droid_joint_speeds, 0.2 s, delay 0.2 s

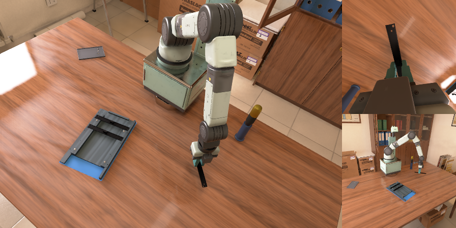R joints -50 48 1 110 -1 22 6, 292 319 851, 0 0 -100, 71 -70 0, 18. Camera 781 397 1703, -56 -28 -78, -57 81 12

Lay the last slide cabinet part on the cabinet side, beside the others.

[0.64, -0.03, 0.16, 0.09, -0.29, -0.05, -0.70, 1.00]
